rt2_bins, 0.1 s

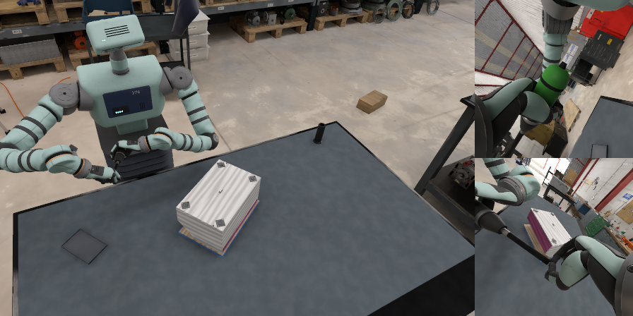R 469 -148 295, -17 12 -98, 35 93 6, 0, tips 15 34 90, 16 45 91, 6 37 53. L 315 -116 262, 6 -68 -73, 29 71 -64, 0, tips 12 -34 103, 17 -39 104, 4 -37 101. Base. Camera 1314 -112 1151, -64 34 -69, 42 90 5

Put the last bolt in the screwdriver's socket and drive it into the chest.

0 128 128 128 124 130 128 255 128 128 128 128 128 128 128 128 128 128 128 128 128 128 128 255 128 128 128 128 128 128 128 128 128 128 128 128
